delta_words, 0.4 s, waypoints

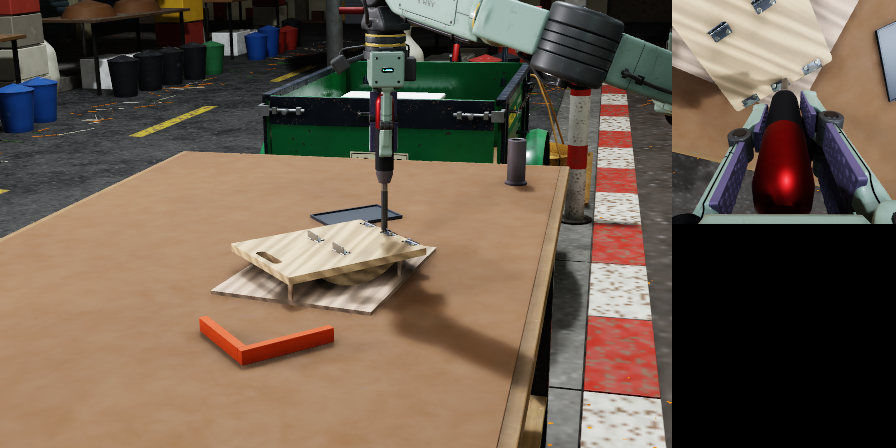R 72 292 1459, -2 100 0, -3 0 100, 29. Base. Camera 483, -1 28 96, 100 2 0

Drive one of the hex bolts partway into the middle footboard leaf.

R left 3 down 1 near 1 tipaway 0 close 14 B500500500
